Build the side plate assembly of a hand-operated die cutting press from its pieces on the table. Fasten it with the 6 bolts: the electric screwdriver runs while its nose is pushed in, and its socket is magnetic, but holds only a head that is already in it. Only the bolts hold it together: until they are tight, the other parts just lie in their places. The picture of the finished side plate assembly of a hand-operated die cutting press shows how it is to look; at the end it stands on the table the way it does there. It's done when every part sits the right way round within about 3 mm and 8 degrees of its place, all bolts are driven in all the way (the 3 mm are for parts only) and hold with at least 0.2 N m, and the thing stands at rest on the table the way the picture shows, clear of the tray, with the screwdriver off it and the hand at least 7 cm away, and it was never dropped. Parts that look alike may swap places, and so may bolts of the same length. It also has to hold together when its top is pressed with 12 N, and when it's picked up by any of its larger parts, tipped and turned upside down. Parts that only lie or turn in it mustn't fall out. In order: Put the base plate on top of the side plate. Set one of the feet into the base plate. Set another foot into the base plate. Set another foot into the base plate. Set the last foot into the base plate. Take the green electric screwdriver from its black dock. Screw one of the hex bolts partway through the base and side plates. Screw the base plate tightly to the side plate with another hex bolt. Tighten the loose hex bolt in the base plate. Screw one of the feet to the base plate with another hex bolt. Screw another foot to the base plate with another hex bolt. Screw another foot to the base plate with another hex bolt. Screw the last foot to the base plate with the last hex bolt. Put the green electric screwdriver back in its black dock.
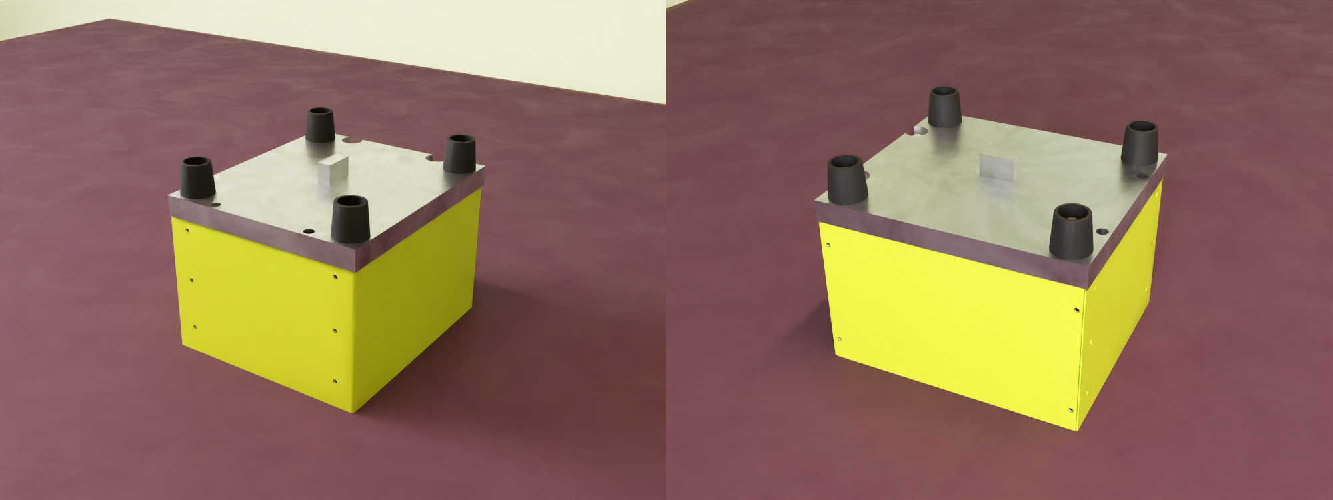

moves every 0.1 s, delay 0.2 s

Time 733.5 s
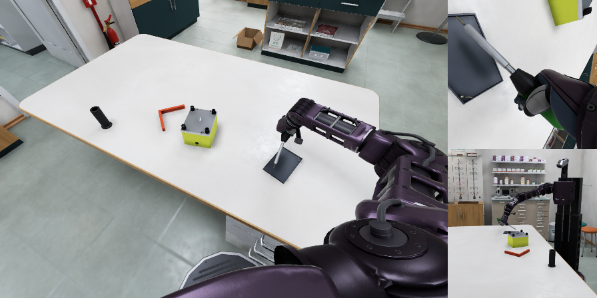C553 R563634372561575524426543552000t511538599i517535602m505527599r490538602l476541591e590576298 E482554

R461476515514488500500
R462475515514489500500
R463475515514489500500
R463476515515489500500
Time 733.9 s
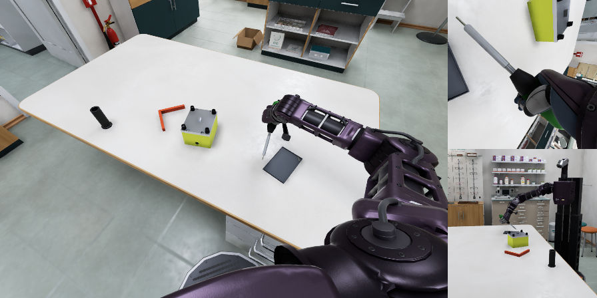C553 R547625380556568548418534547000t511538599i517535602m505527599r490538602l476541591e586578301 E482554

R464477514515490500500
R462477514515490500500
R461478515514490500500
R461478515515490499500
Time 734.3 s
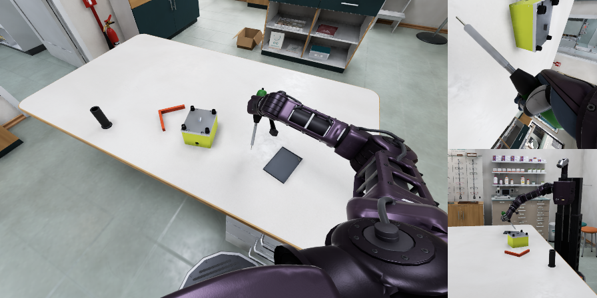C553 R533615387548556568412526541000t511538599i517535602m505527599r490538602l476541591e580581305 E482554

R461478515515490499500
R461476514515490500500
R462476514515491500500
R462477515516491500500
